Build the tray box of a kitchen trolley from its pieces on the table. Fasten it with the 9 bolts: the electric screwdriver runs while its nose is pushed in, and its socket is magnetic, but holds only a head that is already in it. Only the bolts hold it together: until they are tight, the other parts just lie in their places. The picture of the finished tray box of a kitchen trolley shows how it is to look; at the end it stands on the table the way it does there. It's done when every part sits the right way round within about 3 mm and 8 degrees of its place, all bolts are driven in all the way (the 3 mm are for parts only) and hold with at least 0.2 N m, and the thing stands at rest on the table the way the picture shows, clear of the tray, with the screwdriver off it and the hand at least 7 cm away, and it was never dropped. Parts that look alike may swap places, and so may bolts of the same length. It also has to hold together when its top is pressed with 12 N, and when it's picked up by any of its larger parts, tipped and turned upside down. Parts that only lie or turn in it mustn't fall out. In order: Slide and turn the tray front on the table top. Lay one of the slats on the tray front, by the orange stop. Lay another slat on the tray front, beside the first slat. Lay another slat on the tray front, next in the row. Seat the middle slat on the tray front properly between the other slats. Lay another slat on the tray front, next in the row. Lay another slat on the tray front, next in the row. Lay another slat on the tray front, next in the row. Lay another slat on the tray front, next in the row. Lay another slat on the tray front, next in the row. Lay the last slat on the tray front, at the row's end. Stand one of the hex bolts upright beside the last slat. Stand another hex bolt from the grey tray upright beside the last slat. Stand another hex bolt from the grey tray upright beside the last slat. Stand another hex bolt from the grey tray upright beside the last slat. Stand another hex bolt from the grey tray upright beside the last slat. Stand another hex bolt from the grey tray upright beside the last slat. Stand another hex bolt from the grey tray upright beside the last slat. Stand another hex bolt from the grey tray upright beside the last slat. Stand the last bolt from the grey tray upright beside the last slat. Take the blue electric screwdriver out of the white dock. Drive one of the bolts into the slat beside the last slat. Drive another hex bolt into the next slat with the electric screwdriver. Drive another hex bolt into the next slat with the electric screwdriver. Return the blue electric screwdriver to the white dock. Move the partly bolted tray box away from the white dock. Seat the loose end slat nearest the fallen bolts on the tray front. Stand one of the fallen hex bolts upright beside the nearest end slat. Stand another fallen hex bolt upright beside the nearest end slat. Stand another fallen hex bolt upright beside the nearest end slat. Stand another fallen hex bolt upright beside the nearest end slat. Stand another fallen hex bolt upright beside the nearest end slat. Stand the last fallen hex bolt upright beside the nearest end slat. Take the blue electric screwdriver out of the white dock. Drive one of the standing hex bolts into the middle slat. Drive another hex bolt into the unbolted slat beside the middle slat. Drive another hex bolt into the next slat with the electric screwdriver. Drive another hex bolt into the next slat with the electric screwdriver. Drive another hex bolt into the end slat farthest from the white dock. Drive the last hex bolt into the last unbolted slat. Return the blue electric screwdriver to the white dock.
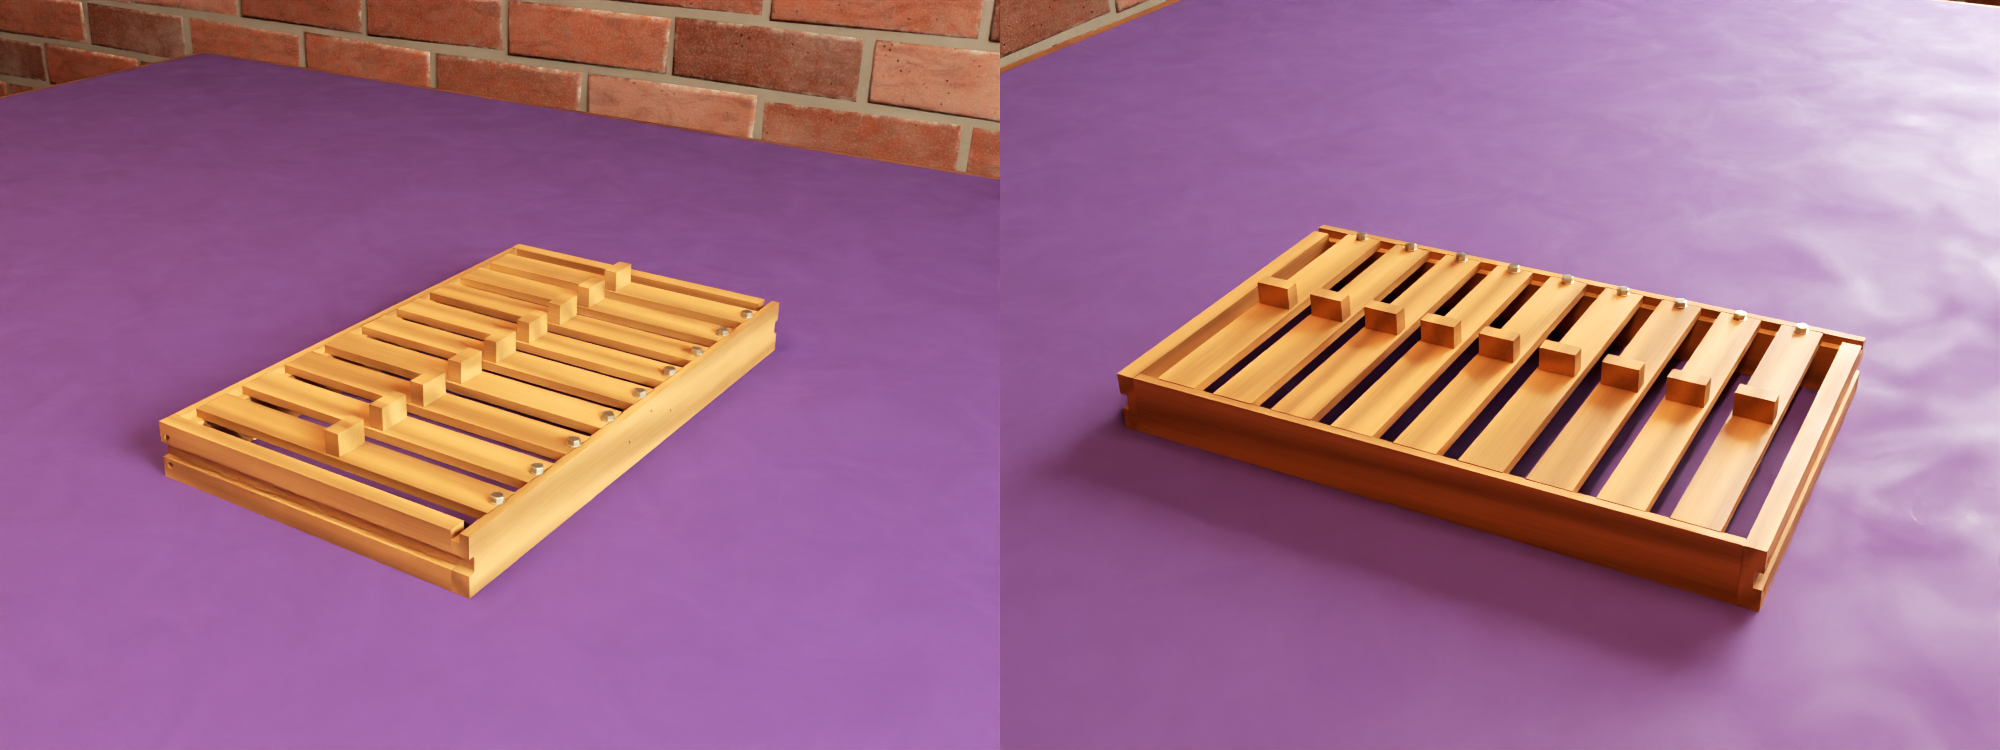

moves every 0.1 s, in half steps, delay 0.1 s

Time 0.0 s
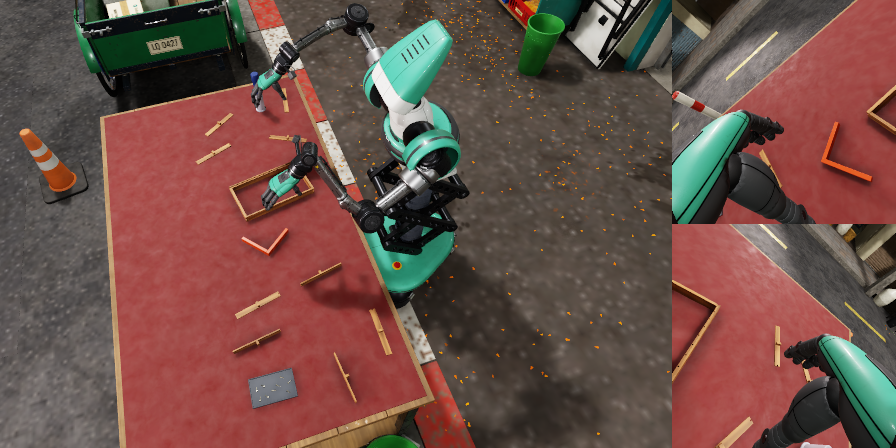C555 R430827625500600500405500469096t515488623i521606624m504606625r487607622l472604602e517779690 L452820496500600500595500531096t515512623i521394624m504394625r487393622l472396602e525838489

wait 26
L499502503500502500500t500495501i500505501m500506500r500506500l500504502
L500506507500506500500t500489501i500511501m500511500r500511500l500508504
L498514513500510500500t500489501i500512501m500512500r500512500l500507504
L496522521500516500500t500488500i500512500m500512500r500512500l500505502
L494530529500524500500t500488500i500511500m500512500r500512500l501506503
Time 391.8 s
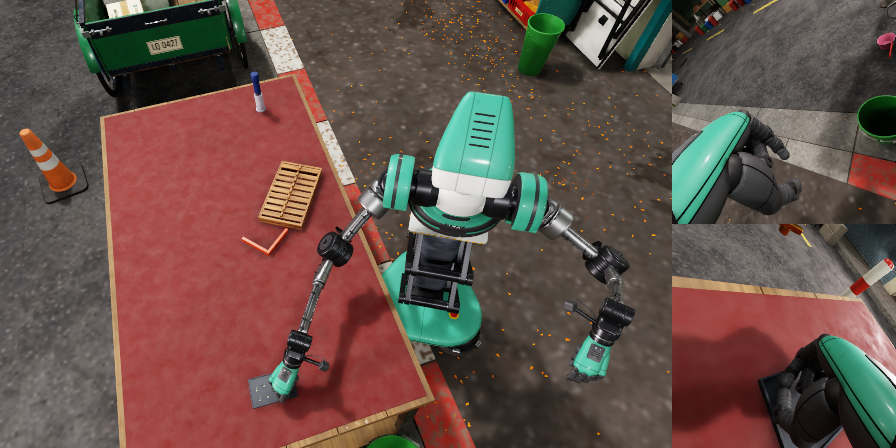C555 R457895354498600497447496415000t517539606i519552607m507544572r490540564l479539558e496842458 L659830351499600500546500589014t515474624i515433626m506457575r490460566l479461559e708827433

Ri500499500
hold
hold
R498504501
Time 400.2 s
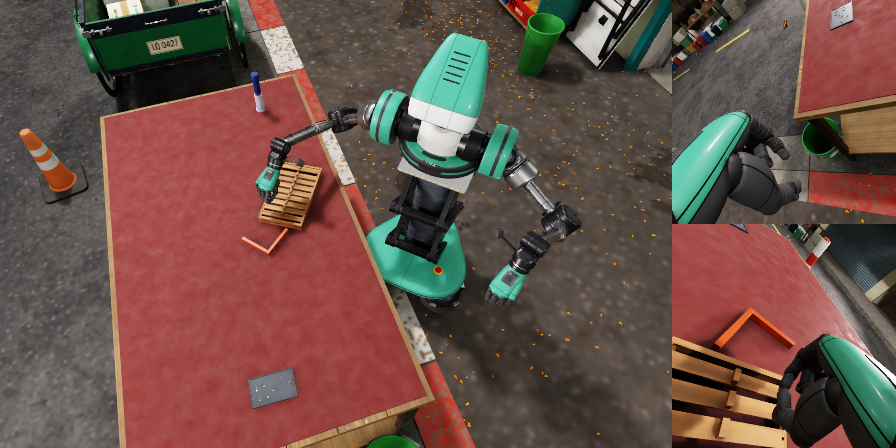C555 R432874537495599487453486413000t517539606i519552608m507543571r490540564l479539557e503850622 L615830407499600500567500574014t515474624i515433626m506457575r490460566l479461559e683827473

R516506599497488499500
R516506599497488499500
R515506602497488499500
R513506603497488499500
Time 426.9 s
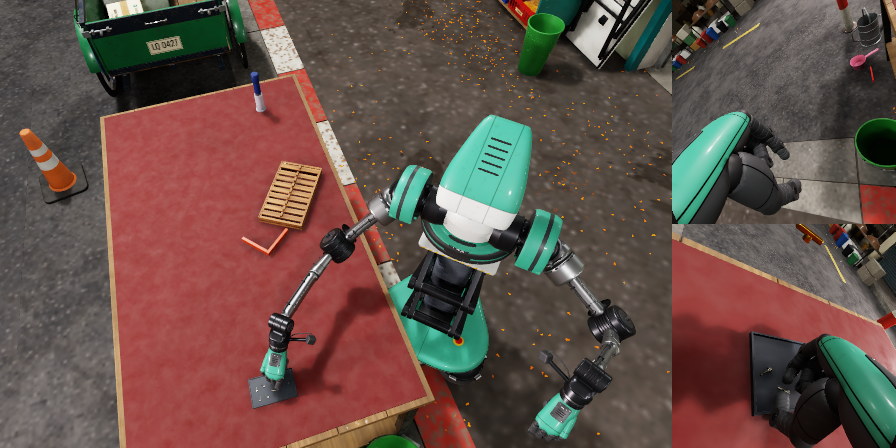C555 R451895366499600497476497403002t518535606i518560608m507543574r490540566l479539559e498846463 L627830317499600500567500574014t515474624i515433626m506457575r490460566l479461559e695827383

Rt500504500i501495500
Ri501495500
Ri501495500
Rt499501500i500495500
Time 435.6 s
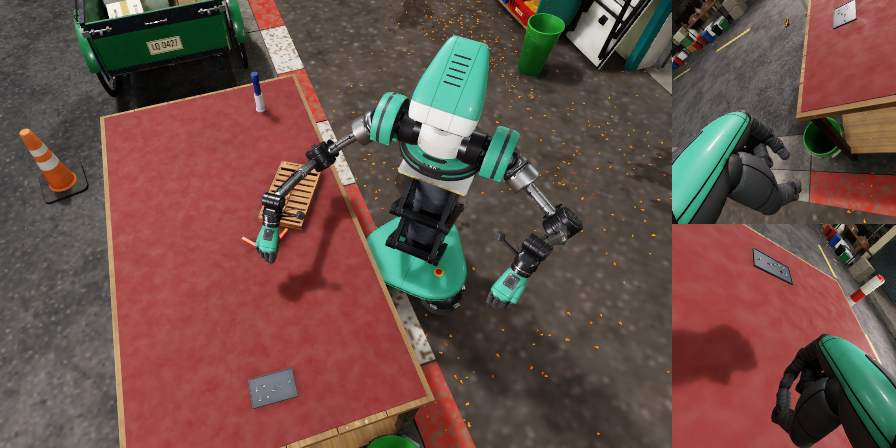C555 R440872470499600495476494403000t517538606i519551608m507543571r490540564l479539557e481846569 L616830404499600500567500574014t515474624i515433626m506457575r490460566l479461559e684827471

R505504605497500499500
R506506603496500498500
R506506603e528500592
R503504602499498498500
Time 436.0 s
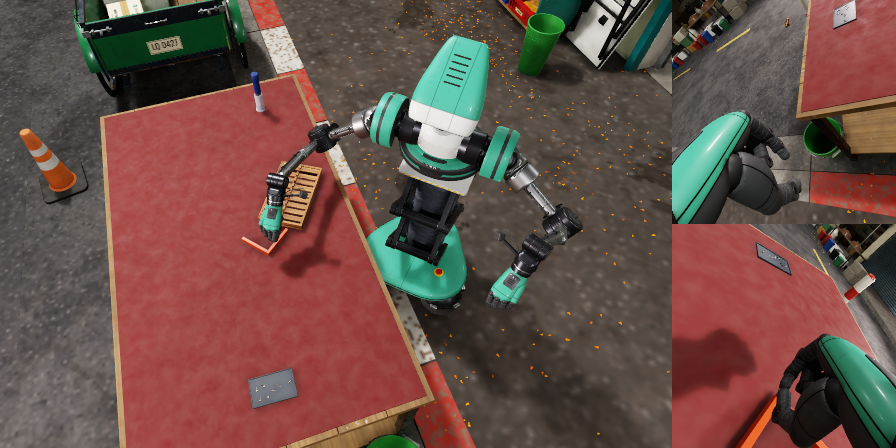C555 R441873492498600491476491403000t517538606i519551608m507543571r490540564l479539557e483846593 L616830404499600500567500574014t515474624i515433626m506457575r490460566l479461559e684827471

R504504604497498499500
R504504606497500499500
R504504606497500499500
R504506606
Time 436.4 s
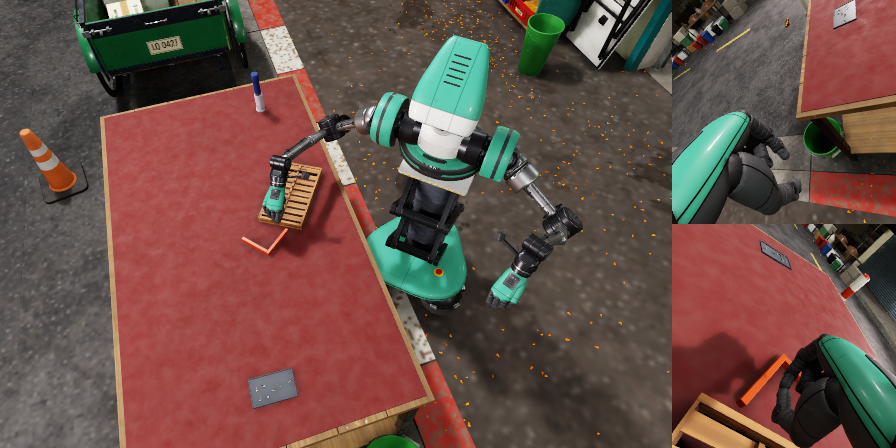C555 R442874514498599488476488404000t517538606i519551608m507543571r490540564l479539557e494850610 L616830404499600500567500574014t515474624i515433626m506457575r490460566l479461559e684827471

R502506607499500498500
R502504607497500499500
R504504606497500499500
R505506605497500499500
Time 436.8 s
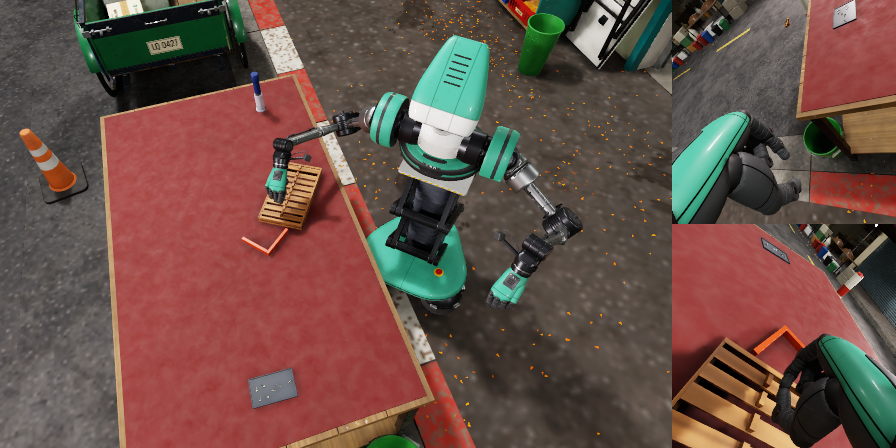C555 R443875537498599485476485404000t517538606i519551608m507543571r490540564l479539557e508854620 L616830404499600500567500574014t515474624i515433626m506457575r490460566l479461559e684827471

R505506605
R504506606498500497500
R502506607496500498500
R502506607
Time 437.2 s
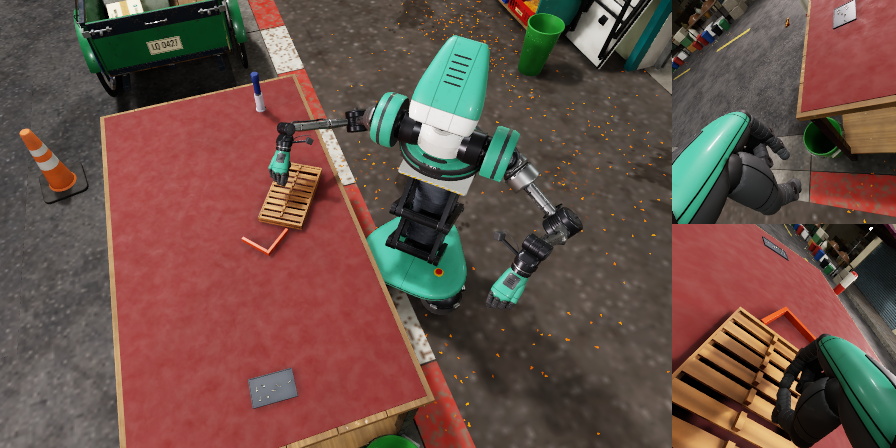C555 R444876562498598483476483404000t517538606i519551608m507543571r490540564l479539557e522856626 L616830404499600500567500574014t515474624i515433626m506457575r490460566l479461559e684827471

R504506606497500499500
R503506602497500499500
R504510590497500499500
R504516574497500499500
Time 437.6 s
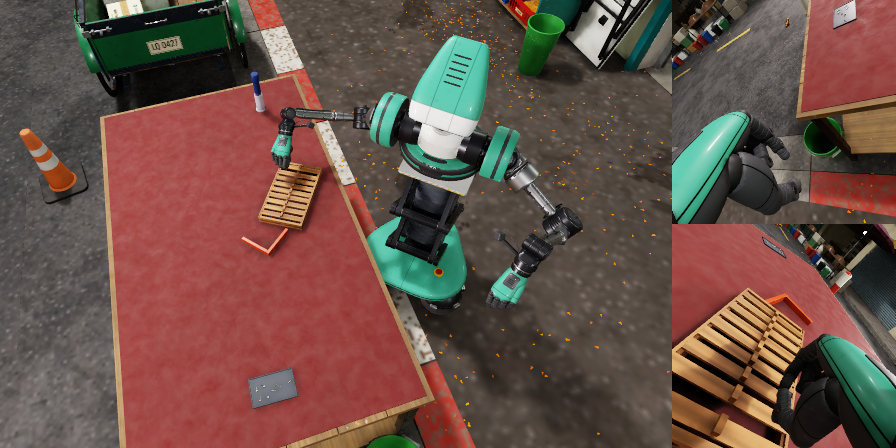C555 R444877581498598481476481405000t517538606i519551608m507543571r490540564l479539557e527855629 L616830404499600500567500574014t515474624i515433626m506457575r490460566l479461559e684827471

R503522554
R503526529
R503524512
R500518504
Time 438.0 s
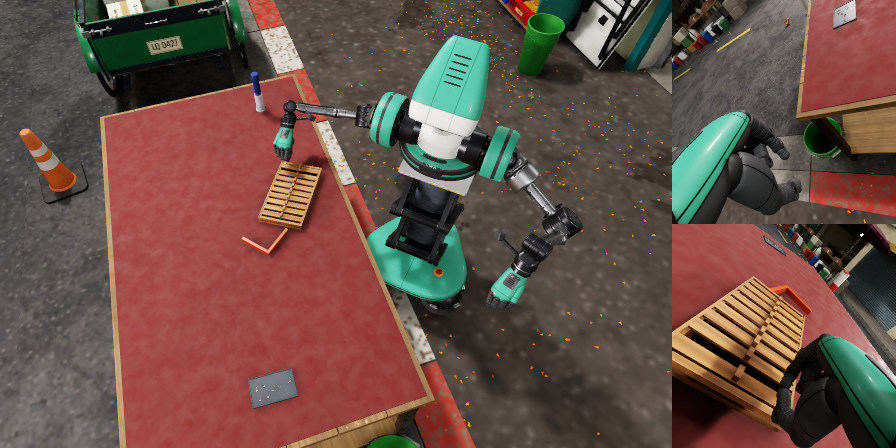C555 R445881593498598479476479405000t517538606i519551608m507543571r490540564l479539557e529855629 L616830404499600500567500574014t515474624i515433626m506457575r490460566l479461559e684827471

R498510501
hold
hold
hold
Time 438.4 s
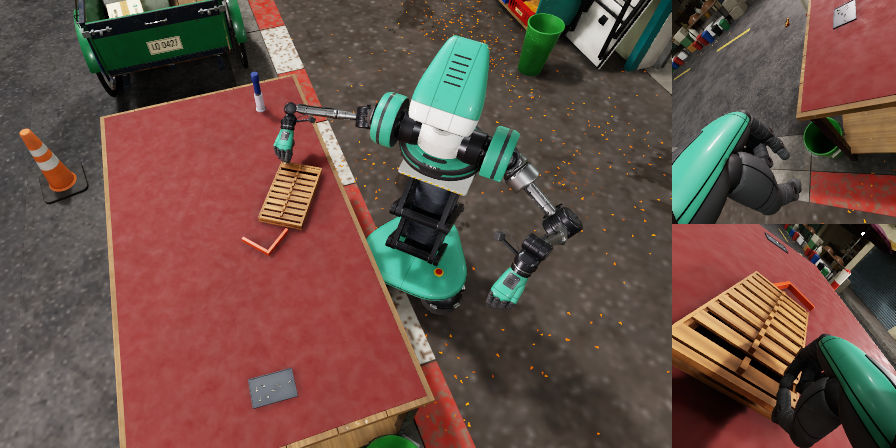C555 R445883594498598479476480405000t517538606i519551608m507543571r490540564l479539557e529855629 L616830404499600500567500574014t515474624i515433626m506457575r490460566l479461559e684827471

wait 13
R500504500
R500508500
R500512500
R502514499
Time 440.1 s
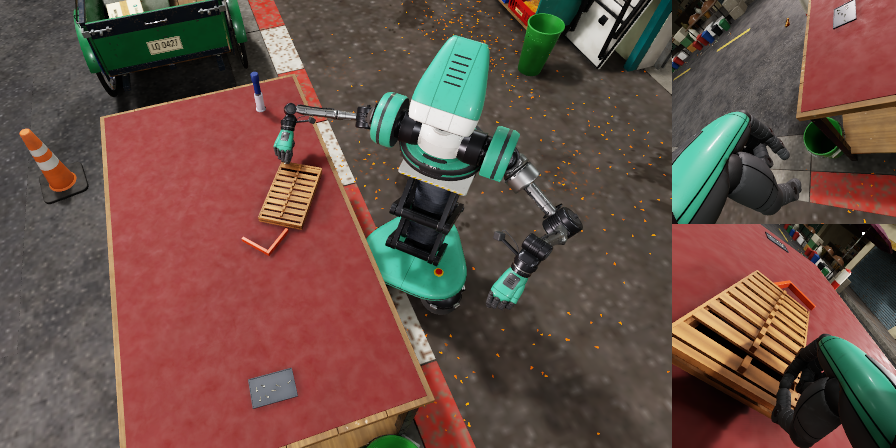C555 R445885594498598479476480405000t517538606i519551608m507543571r490540564l479539557e530855629 L616830404499600500567500574014t515474624i515433626m506457575r490460566l479461559e684827471

R501512497
R499508498
hold
hold
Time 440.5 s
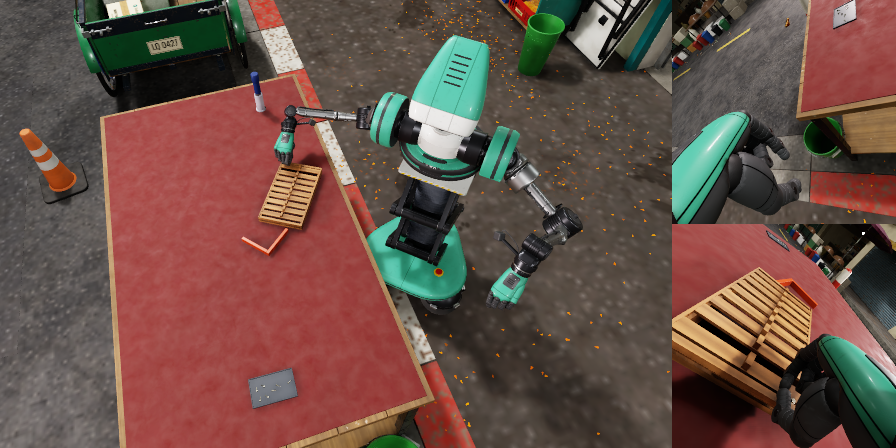C555 R445887593498598479476479405000t517538606i519551608m507543571r490540564l479539557e530856628 L616830404499600500567500574014t515474624i515433626m506457575r490460566l479461559e684827471

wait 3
R500502500
hold
R500504500
hold
R501502502
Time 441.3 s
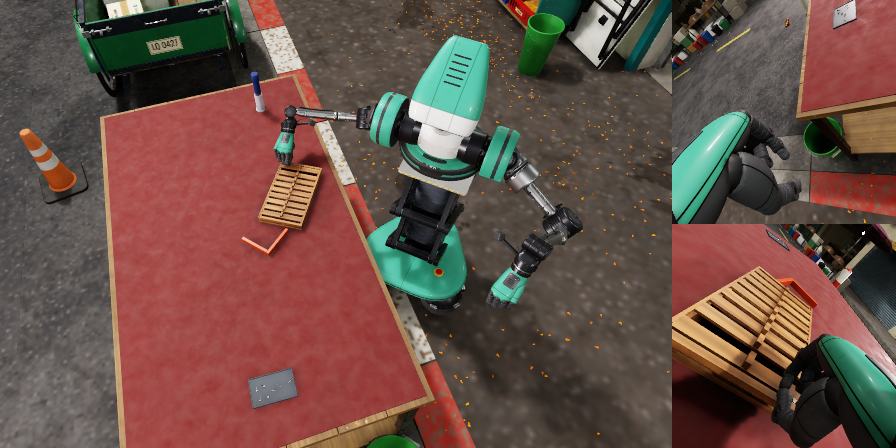C555 R445888593498598479476480405000t517538606i519551608m507543571r490540564l479539557e530856628 L616830404499600500567500574014t515474624i515433626m506457575r490460566l479461559e684827471

R500502500
R500502500
R500502500
hold
